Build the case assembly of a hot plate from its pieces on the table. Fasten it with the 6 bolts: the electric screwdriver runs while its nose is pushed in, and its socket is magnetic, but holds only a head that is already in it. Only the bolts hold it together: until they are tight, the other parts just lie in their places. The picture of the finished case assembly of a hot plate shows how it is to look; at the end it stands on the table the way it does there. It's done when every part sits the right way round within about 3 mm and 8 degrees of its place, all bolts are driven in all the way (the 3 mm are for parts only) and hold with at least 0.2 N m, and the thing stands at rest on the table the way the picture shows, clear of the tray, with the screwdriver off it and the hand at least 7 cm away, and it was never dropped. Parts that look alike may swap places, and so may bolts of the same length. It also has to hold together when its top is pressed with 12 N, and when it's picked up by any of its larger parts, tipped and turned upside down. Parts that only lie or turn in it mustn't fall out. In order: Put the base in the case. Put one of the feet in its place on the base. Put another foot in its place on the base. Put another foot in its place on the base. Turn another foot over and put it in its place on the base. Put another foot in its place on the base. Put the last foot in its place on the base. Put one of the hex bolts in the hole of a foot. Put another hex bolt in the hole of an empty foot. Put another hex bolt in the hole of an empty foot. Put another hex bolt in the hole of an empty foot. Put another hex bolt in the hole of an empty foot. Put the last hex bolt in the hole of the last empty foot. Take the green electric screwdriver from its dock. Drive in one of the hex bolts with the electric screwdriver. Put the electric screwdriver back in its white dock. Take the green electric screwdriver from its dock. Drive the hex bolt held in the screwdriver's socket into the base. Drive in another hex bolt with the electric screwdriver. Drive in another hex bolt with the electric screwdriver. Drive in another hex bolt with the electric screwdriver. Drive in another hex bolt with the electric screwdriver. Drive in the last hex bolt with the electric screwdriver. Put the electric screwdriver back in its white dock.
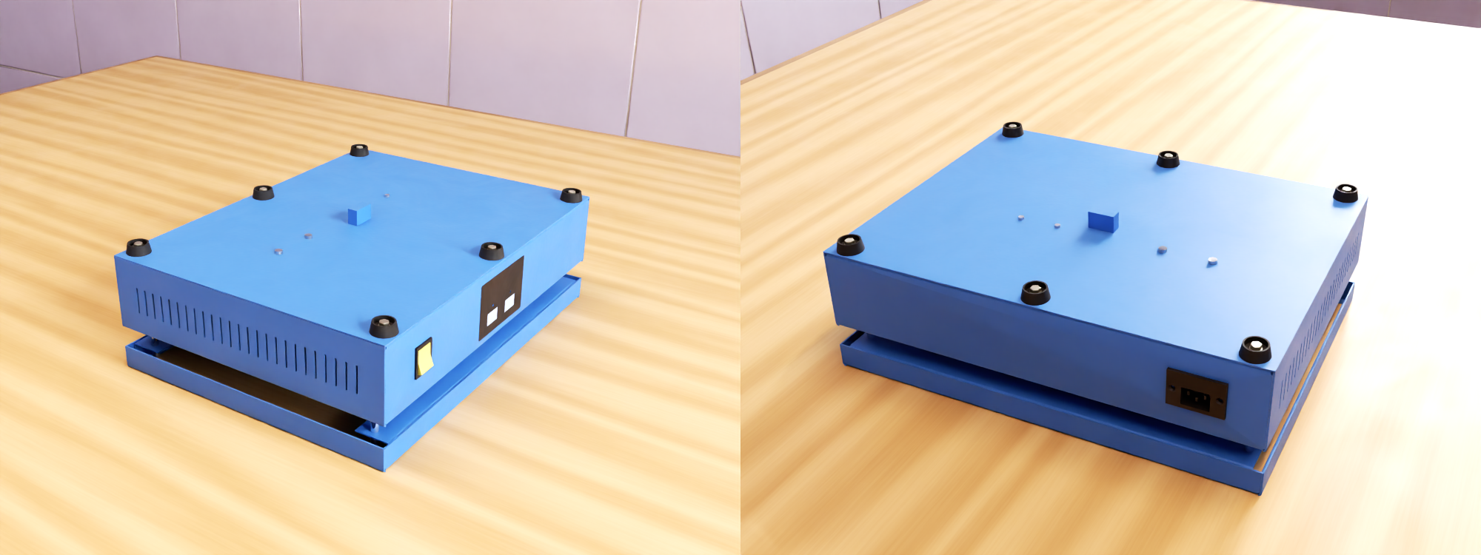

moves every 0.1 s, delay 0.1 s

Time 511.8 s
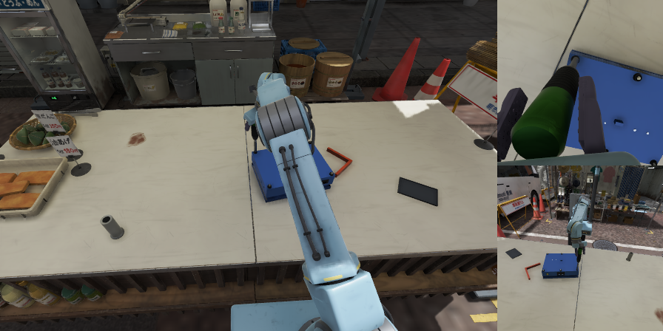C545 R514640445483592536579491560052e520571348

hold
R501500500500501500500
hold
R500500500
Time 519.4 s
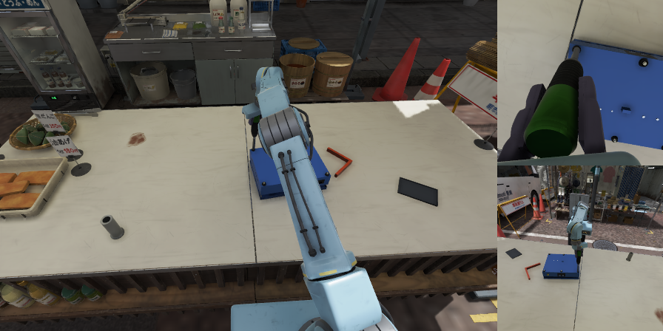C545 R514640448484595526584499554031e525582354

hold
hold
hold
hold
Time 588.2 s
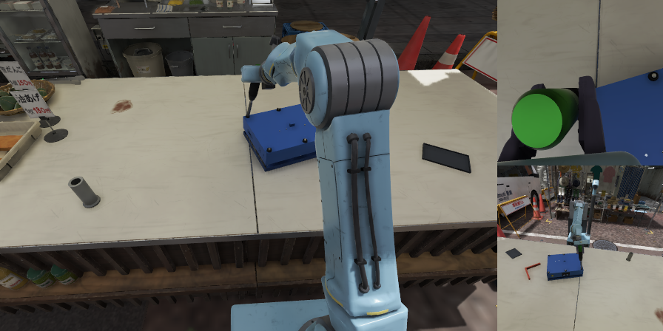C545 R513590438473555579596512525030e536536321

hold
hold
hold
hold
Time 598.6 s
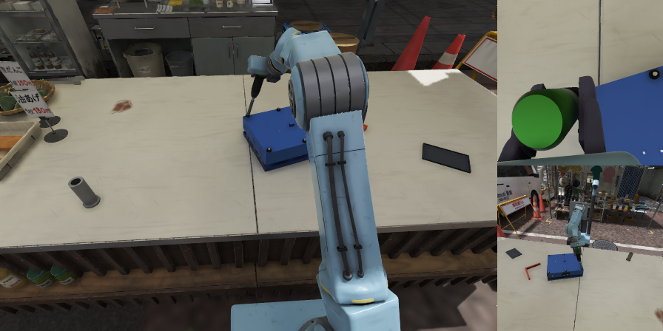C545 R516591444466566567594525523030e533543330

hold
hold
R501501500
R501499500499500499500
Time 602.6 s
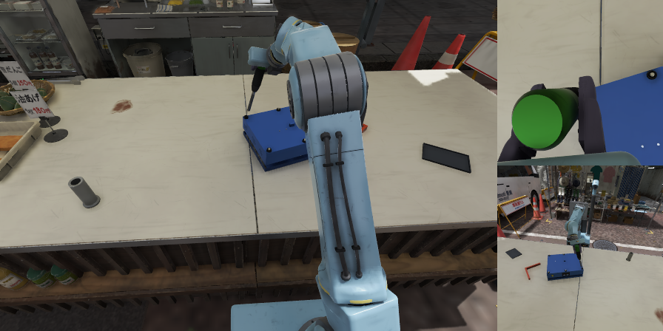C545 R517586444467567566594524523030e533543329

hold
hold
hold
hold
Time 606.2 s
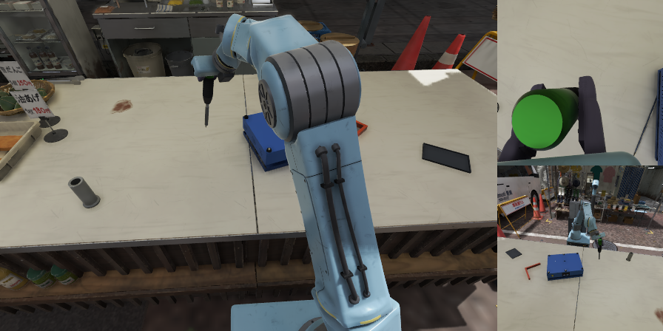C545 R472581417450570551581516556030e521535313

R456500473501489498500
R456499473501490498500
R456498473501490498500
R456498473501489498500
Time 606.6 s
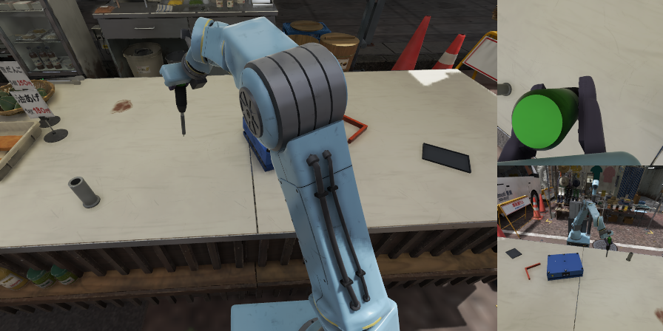C545 R453581406445571544572512569030e515534309

R456499473501489499500
R456499473501489499500
R456498473501489498500
R456497474502489498500
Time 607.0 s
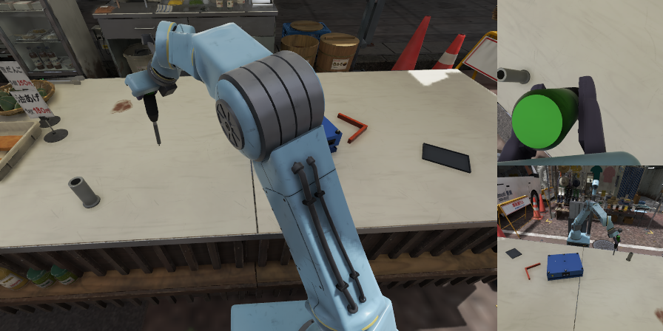C545 R433581394441572536560509580030e508536307

R456497474502490499500
R456498473502490499500
R456498472502489499500
R457498472502489499500
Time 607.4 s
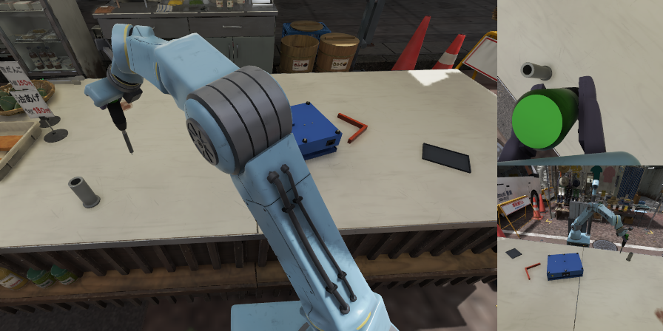C545 R414580382437572529546505588030e500540306

R457498472502490499500
R457498472502490499500
R455499472502489499500
R456499473502489499500
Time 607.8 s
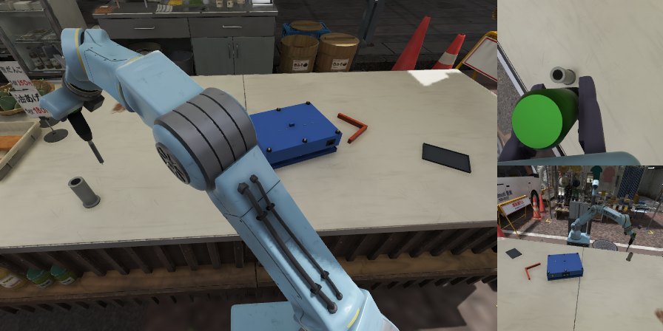C545 R395579370435573521532502595030e489548305

R462502476502491500500
R470505481501493500500
R481509488501495500500
R491512495
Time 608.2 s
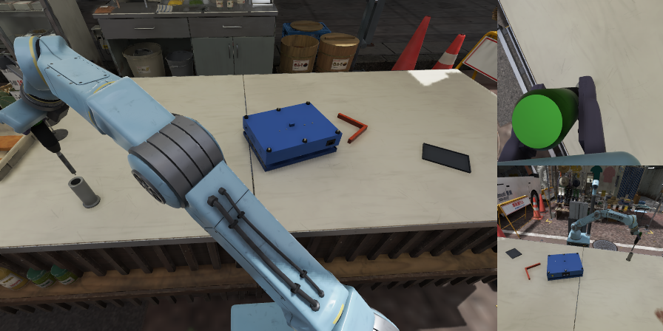C545 R382582362433573515521499598030e481557306

R498511498500499500500
R500508500
R500504501
hold
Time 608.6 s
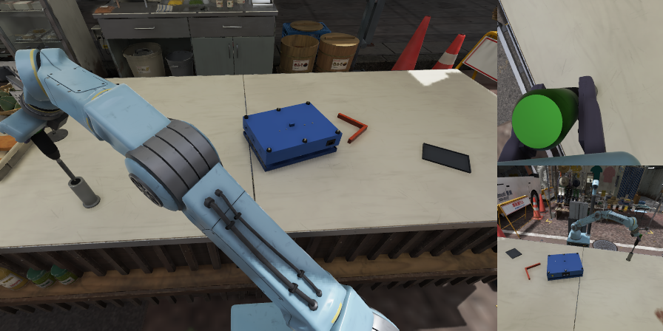C545 R381586362433573515520499598030e480557306

hold
hold
hold
hold
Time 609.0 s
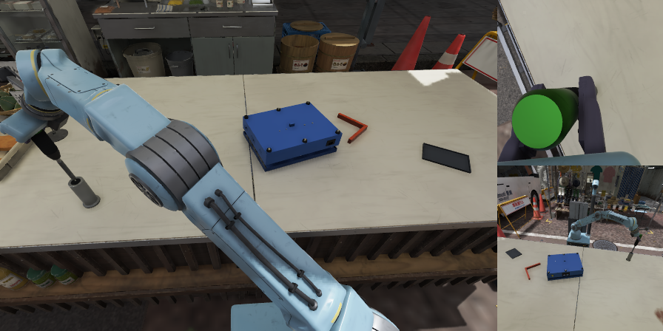C545 R381586362433573515520499598030e480557306

hold
hold
hold
hold
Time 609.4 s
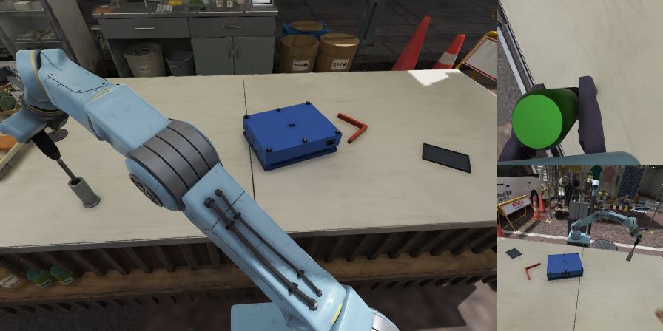C545 R381586362433573515520499598030e480557306

hold
hold
hold
hold
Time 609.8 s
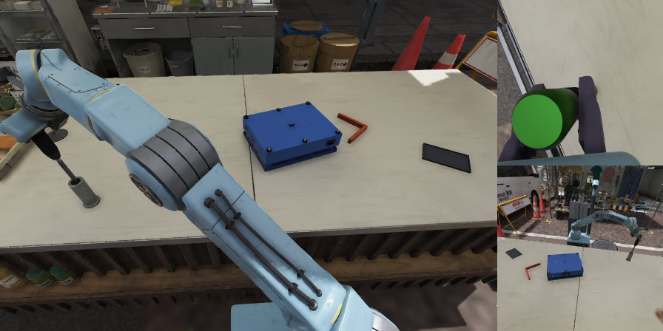C545 R381586362433573515520499598030e480557306

hold
hold
hold
hold
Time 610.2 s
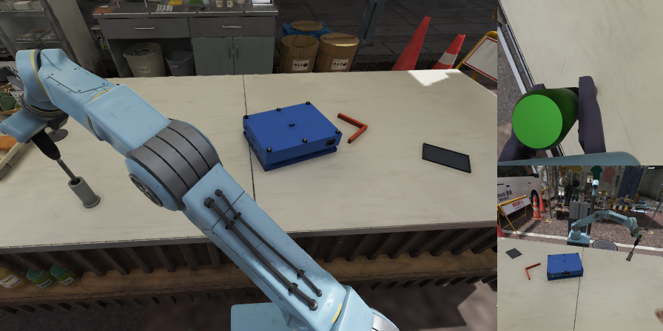C545 R381586362433573515520499598030e480557306

hold
hold
hold
hold
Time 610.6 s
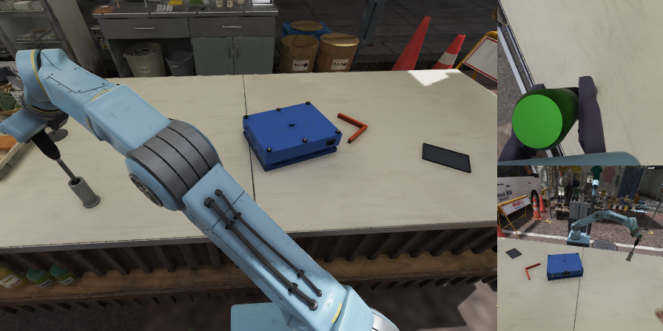C545 R381586362433573515520499598030e480557306

hold
hold
hold
hold
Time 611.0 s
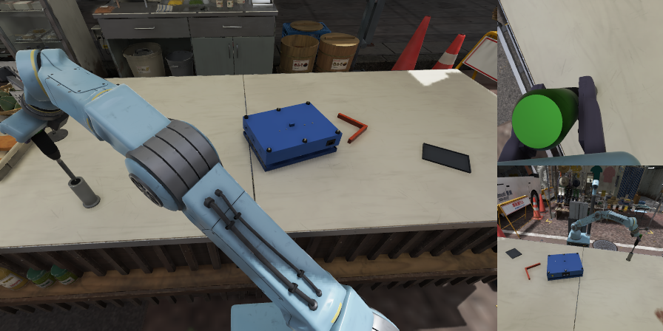C545 R381586362433573515520499598030e480557306

hold
hold
hold
hold
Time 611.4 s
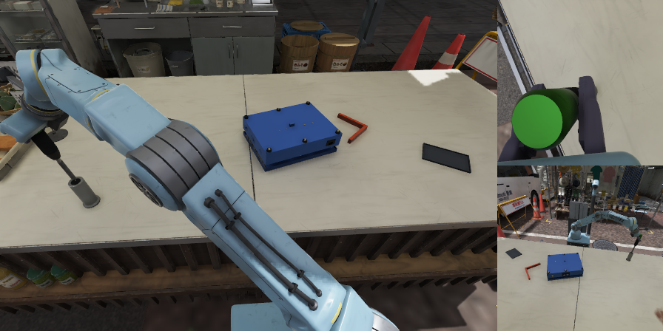C545 R381586362433573515520499598030e480557306

hold
hold
hold
hold
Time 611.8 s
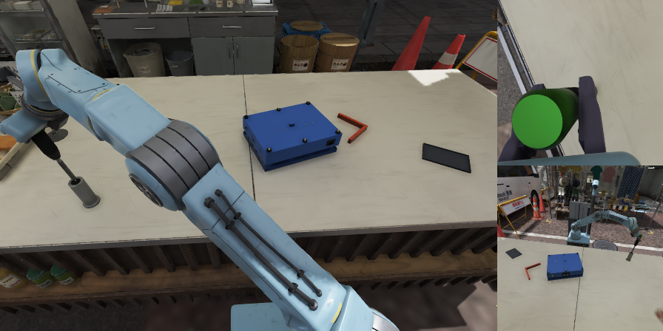C545 R381586362433573515520499598030e480557306

hold
hold
hold
hold
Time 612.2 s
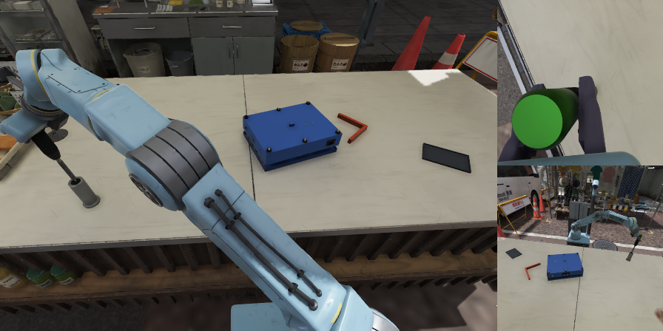C545 R381586362433573515520499598030e480557306

hold
hold
hold
hold
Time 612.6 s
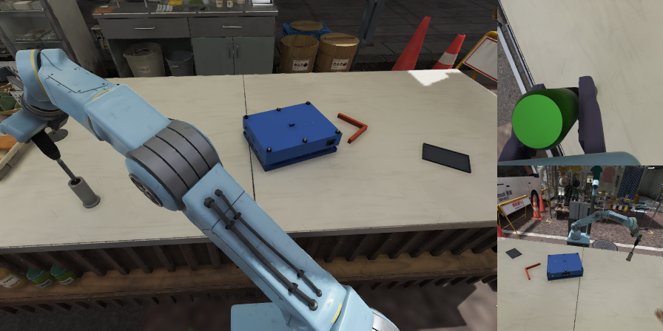C545 R381586362433573515520499598030e480557306

hold
hold
hold
hold
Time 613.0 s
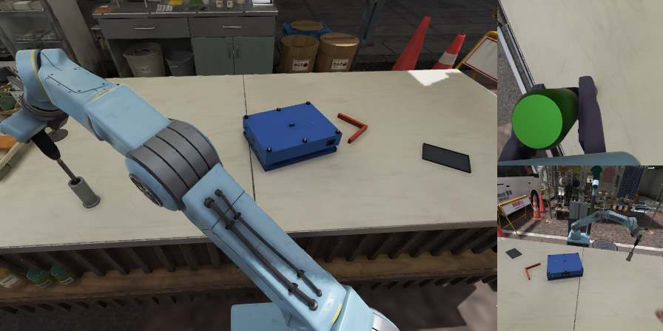C545 R381586362433573515520499598030e480557306

hold
hold
hold
hold
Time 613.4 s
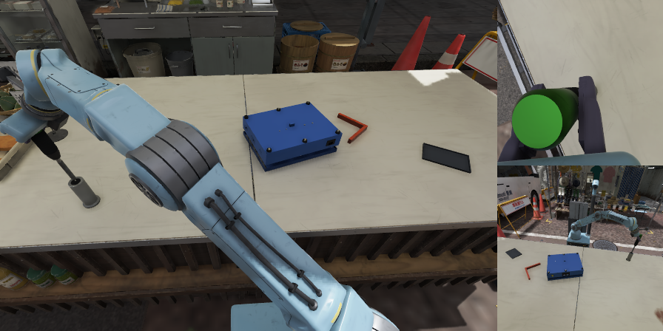C545 R381586362433573515520499598030e480557306

hold
hold
hold
hold
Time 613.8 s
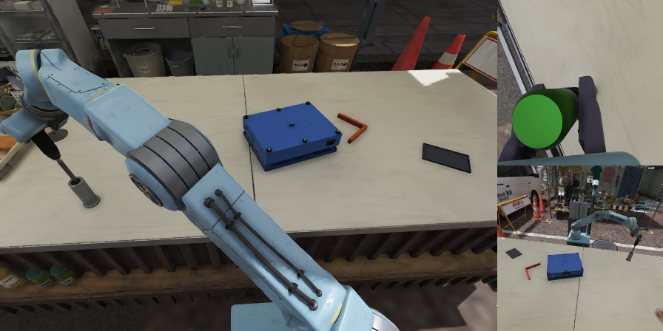C545 R381586362433573515520499598030e480557306

hold
hold
R500500500
R500505500e502505503
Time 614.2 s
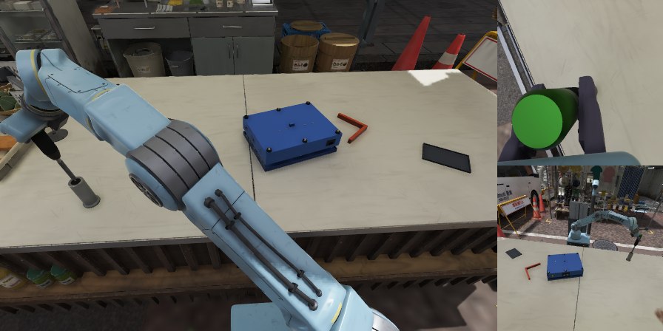C545 R381586362433573515520499598030e480557306

R500513500e502513502
R501520500e501521501
R501524499e501527500
R501527500e501530500
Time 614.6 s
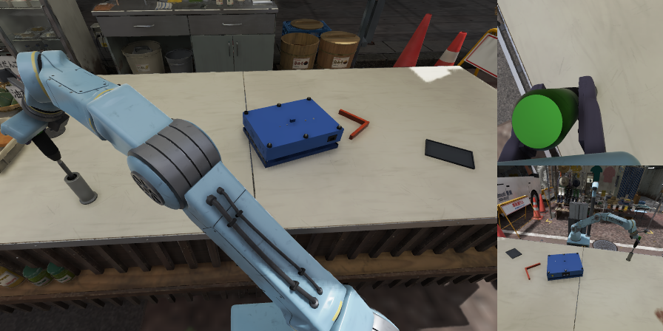C545 R381587362433573515520499598030e481557306

R501528500e501532500
R500526499e501532500
R501520499e501529500
R501514499e502523499
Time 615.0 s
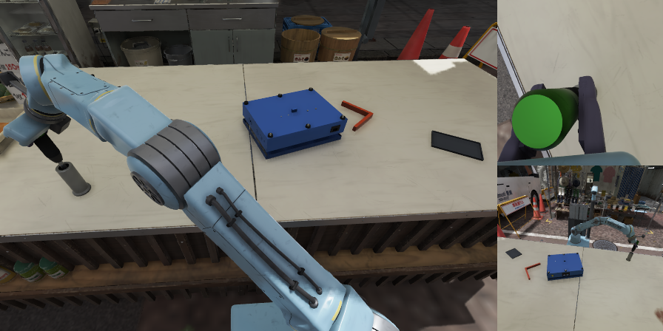C545 R380588362434573514520499598030e480557307

hold
hold
hold
hold
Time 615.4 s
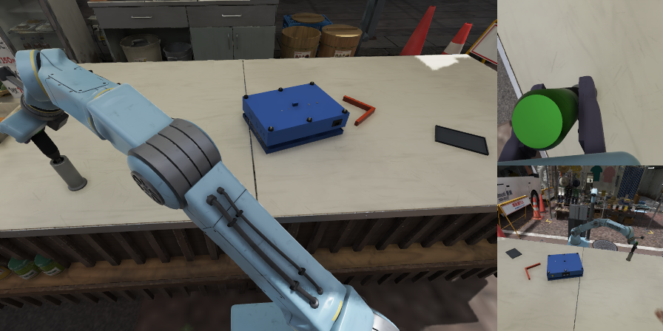C545 R381586362433573515520499598030e481557306

hold
hold
hold
hold
